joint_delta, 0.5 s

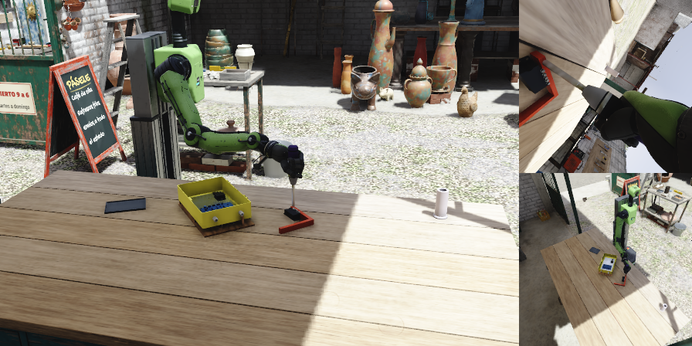R joints 35 34 61 -24 -63, 697 -583 934, 42 -90 -14, 89 44 -14, 0, tips 36 65 102, 19 35 73, 5 34 72, -9 30 67. Torso joints 638. Base. Camera 1036 -2217 1590, -26 89 -37, 96 27 -3

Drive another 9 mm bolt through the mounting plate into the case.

R498497497503499500t498509494i501511482m499508483r499510482 B500500500
